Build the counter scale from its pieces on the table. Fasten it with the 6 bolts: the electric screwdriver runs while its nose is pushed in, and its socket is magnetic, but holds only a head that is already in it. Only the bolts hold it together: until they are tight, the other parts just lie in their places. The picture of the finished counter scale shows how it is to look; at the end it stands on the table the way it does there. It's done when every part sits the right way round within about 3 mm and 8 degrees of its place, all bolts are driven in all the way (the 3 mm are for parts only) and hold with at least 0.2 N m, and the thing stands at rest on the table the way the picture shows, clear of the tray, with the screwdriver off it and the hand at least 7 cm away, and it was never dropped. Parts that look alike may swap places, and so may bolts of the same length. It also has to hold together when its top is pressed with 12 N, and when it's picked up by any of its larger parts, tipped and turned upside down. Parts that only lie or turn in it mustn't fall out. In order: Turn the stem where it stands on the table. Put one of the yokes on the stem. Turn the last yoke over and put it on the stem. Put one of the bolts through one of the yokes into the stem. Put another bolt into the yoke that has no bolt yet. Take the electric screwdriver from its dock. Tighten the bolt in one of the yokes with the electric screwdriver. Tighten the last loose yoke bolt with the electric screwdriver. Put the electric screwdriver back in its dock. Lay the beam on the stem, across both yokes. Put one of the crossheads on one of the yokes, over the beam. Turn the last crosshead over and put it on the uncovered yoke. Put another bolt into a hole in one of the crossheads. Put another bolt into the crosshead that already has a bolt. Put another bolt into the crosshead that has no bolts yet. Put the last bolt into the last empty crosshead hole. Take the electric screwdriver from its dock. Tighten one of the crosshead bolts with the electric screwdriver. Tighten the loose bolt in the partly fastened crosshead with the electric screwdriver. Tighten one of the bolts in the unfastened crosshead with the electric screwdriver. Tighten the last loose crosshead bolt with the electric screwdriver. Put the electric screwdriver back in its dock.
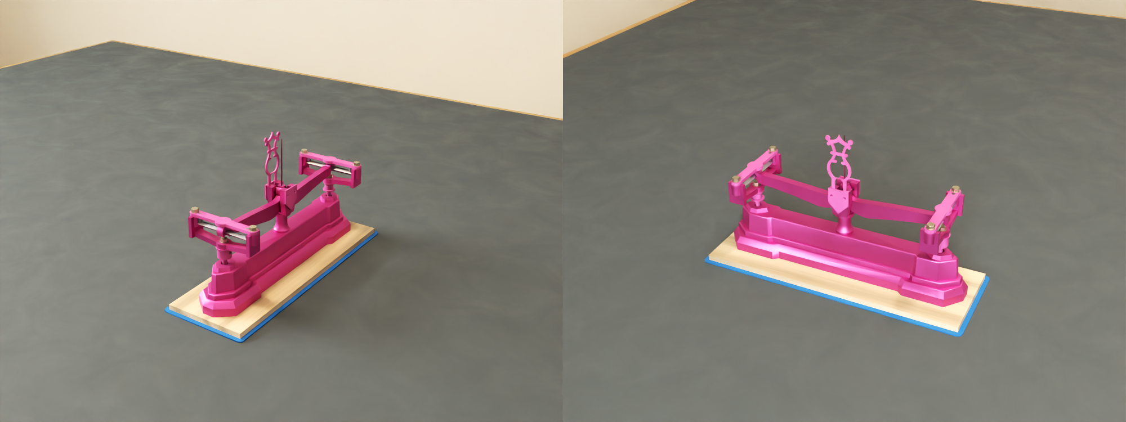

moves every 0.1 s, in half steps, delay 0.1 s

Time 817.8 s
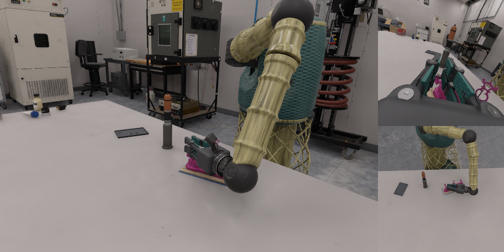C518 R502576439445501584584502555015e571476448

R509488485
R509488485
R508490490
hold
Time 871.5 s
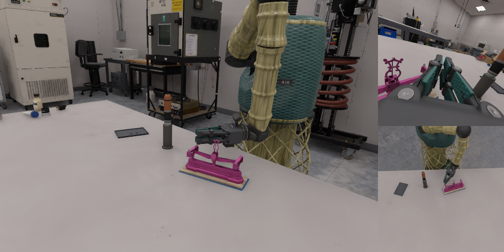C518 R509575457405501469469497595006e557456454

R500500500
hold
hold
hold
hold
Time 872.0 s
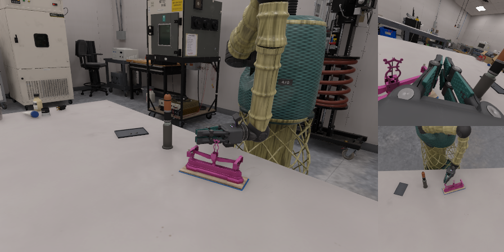C518 R509575457405501469469497595006e557456454

hold
hold
hold
hold
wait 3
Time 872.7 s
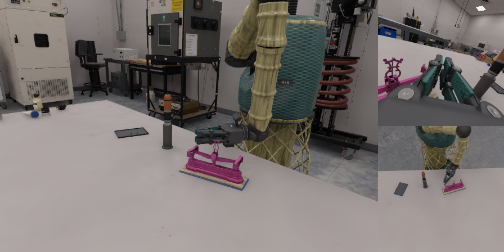C518 R509575457405501469469497595006e557456454

hold
hold
hold
hold
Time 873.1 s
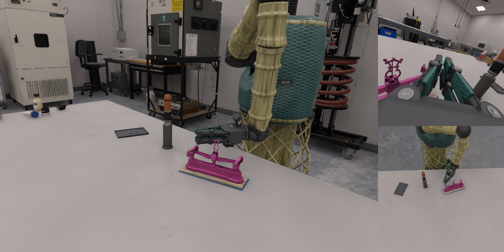C518 R509575457405501469469497595006e557456454

hold
hold
hold
hold
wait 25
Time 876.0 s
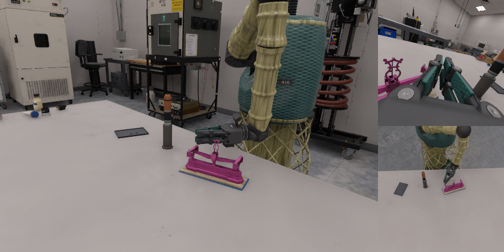C518 R509575457405501469469497595006e557456454

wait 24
R500500498
R501500498
hold
R501498498
hold
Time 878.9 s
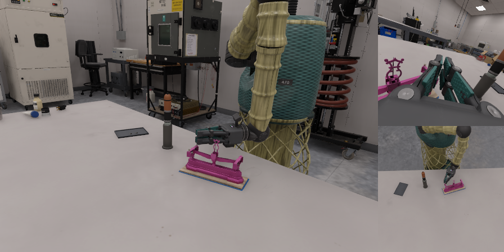C518 R509575457405501469469497595006e557456454

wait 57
R500500502
hold
R499500502
hold
R500502502
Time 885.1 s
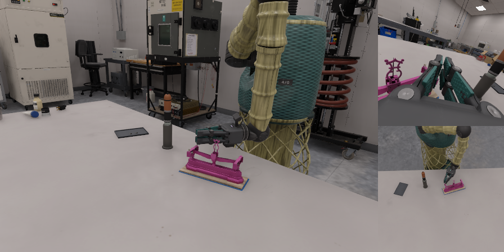C518 R509575457405501469469497595006e557456454

hold
R500500500
hold
hold
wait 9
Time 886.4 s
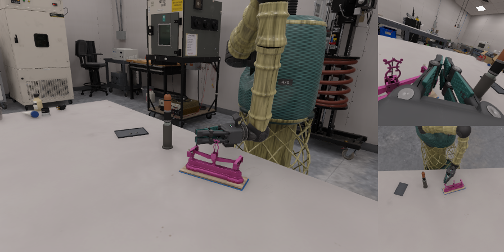C518 R509575457405501469469497595006e557456454

hold
hold
hold
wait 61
R502500500
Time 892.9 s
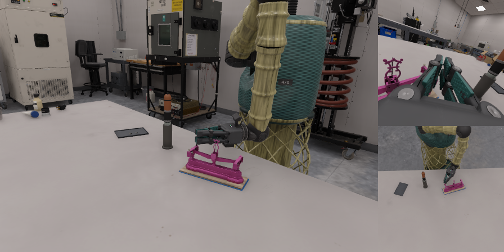C518 R509575457405501469469497595006e557456454

hold
R502500500
R501498498
hold
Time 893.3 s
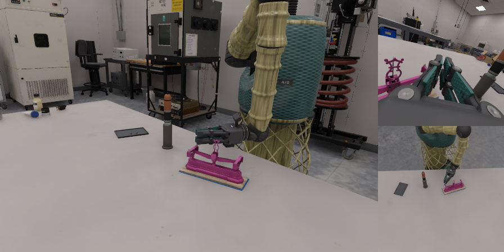C518 R509575457405501469469497595006e557456454

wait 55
R500500502
hold
hold
R499500502
R499502502
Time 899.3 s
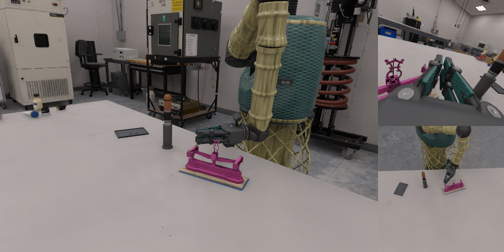C518 R509575457405501469469497595006e557456454

R500502500
R501504498
hold
R500500500
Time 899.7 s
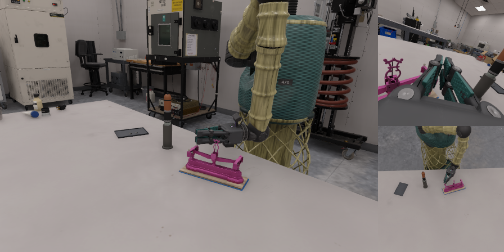C518 R509575457405501469469497595006e558456454

hold
hold
hold
hold
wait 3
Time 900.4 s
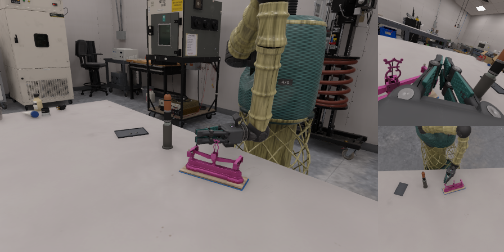C518 R509575457405501469469497595006e557456454

hold
hold
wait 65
R500498498
hold
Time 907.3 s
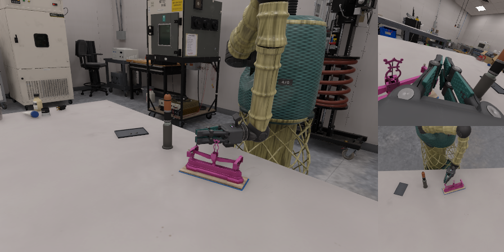C518 R509575457405501469469497595006e557456454

R502498500
hold
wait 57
R502500501
hold
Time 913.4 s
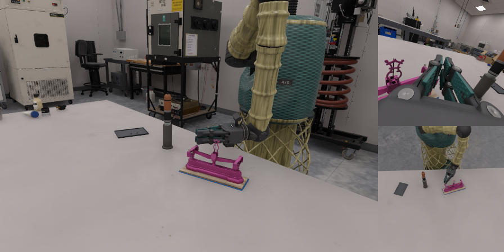C518 R509575457405501469469497595006e558455454

hold
R500502500
hold
R500502500
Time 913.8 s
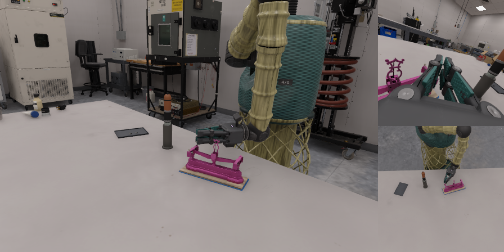C518 R510575457405501469469497595006e558456454

R500504500
R500500500
hold
hold
hold
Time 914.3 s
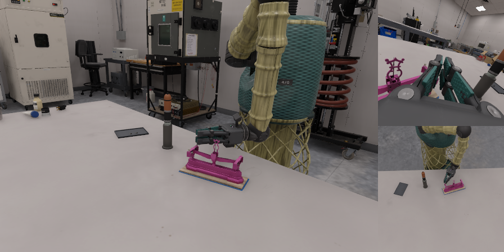C518 R509575457405501469469497595006e558456454

hold
hold
hold
hold
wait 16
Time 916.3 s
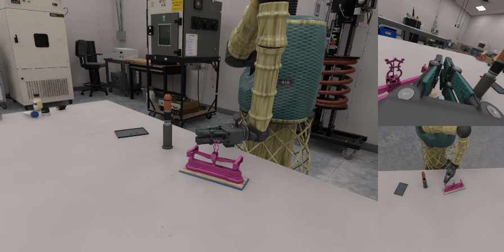C518 R510575457405501469469497595006e558456454

hold
hold
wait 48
R500502500
hold
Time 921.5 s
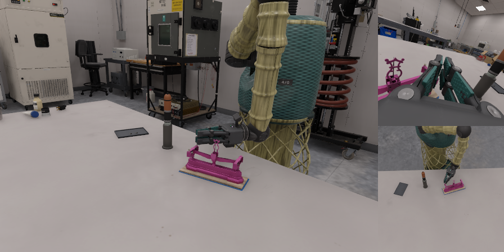C518 R509575457405501469469497595006e558456454

hold
hold
hold
hold
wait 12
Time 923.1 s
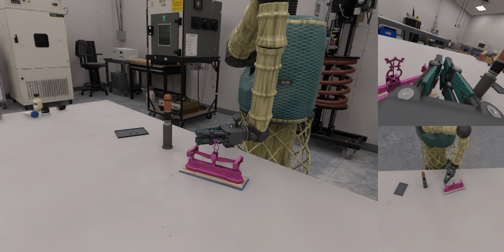C518 R509575457405501469469497595006e558456454

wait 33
R500502502
R500504502
hold
R500498500
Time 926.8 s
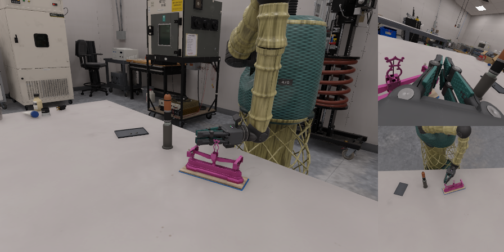C518 R509576457405501469469498595006e558457454

hold
hold
hold
hold
hold
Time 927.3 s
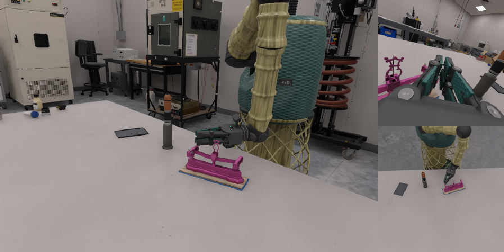C518 R509575457405501469469497595006e557456454

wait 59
R502498501
hold
R500498502
hold
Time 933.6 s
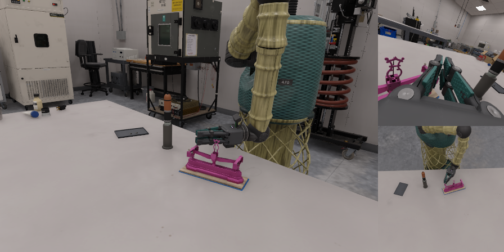C518 R509575457405501469469498595006e558456454

R500500502
R500502502
R500504502
R500504502
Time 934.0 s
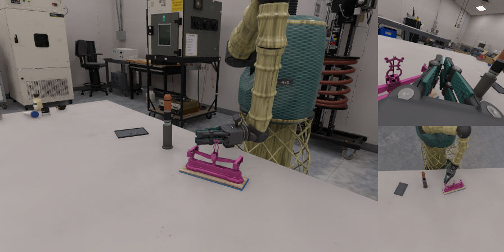C518 R509576457405501468468498595006e558457454

hold
R500502502
hold
R500498500
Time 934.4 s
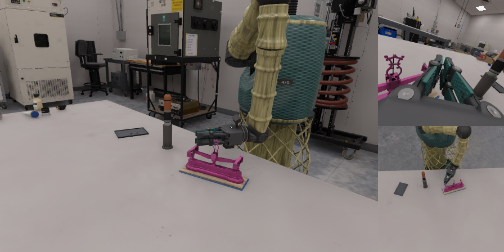C518 R509576457405501468468498595006e558457453

hold
hold
hold
hold
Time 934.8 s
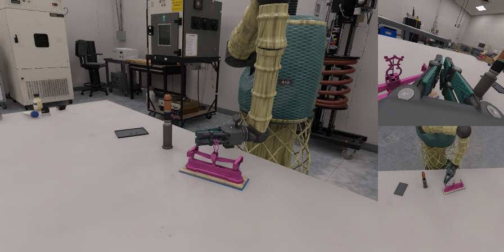C518 R509576457405501469469497595006e557457454

hold
hold
hold
hold
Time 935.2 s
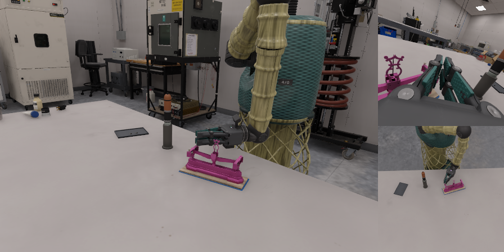C518 R509576457405501469469497595006e557457454

hold
hold
hold
hold
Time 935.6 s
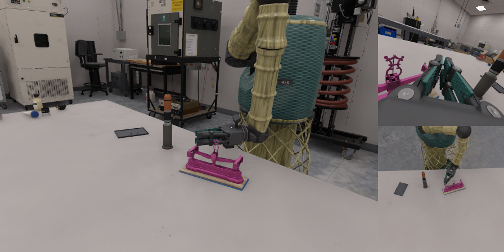C518 R509576457405501469469497595006e557457454

hold
hold
hold
hold
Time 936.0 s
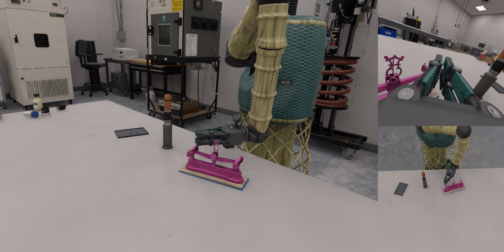C518 R509576457405501469469497595006e557457454

hold
hold
hold
hold
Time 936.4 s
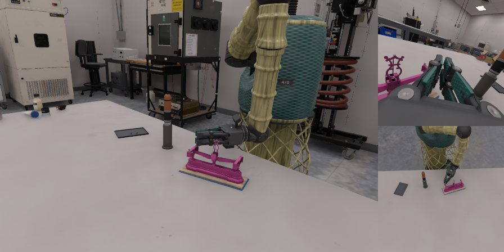C518 R509576457405501469469497595006e557457454

hold
hold
hold
hold
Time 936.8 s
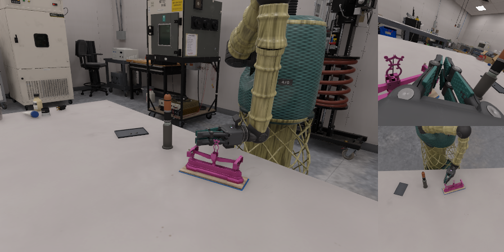C518 R509576457405501469469497595006e557457454

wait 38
R500500502
hold
hold
R500500500
hold
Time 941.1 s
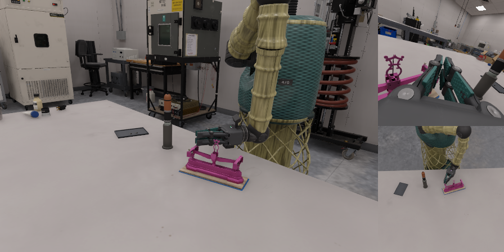C518 R509576457405501469469498595006e558457454

R500502500
hold
R500502500
R500500500
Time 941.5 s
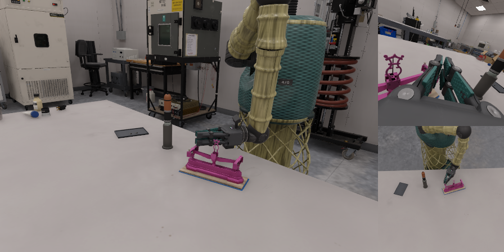C518 R509576457405501469469497595006e558457453

hold
hold
hold
hold
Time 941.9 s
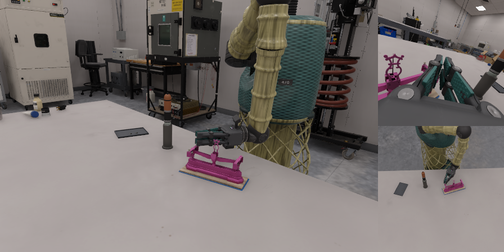C518 R509576457405501469469497595006e558457454

hold
hold
hold
hold
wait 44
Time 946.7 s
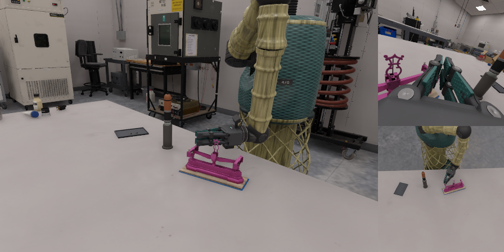C518 R509576457405501469469497595006e557457454

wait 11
R500500500500500500508
hold
hold
hold
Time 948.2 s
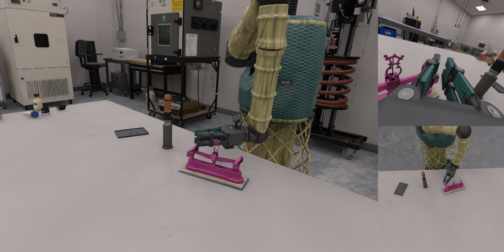C518 R509576457405501469469497595014e557457454

hold
hold
R502498501
hold
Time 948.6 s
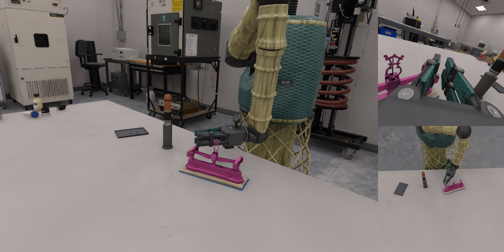C518 R509576457405501469469497595015e558457454

R507496502
R511494503
R513490503
R516488504
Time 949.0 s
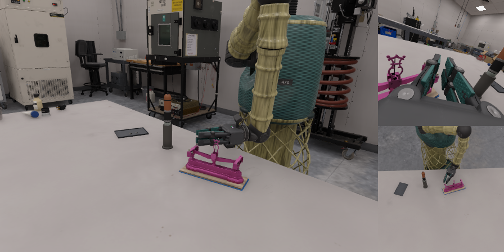C518 R511575457405501469468497595015e559456454

R516490506
R512492505
R507494502
hold
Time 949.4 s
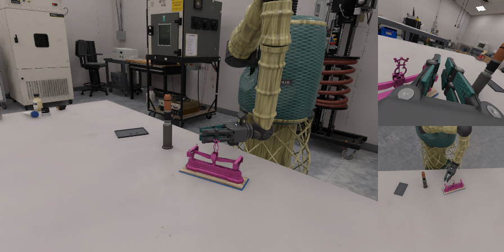C518 R514573458405501469469497595015e560454455

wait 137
R500500498
R491496496502498500500
R479490491504492499500
R462480481508486498500
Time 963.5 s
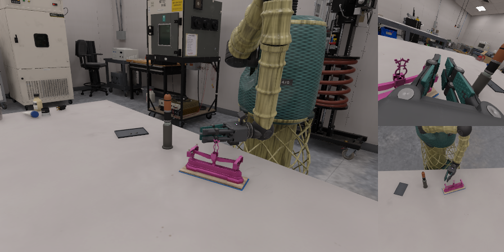C518 R512573458406502467467496594015e559453456

R444472473512480497500
R430466466515474494500
R420464462519470493500
R413464464521468495500
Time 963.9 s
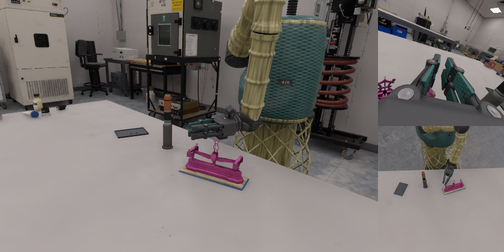C518 R499566451412508453452489587015e553441462

R412466469523464494500
R411470473529460491500
R413474483532458490500
R420478493533456492500
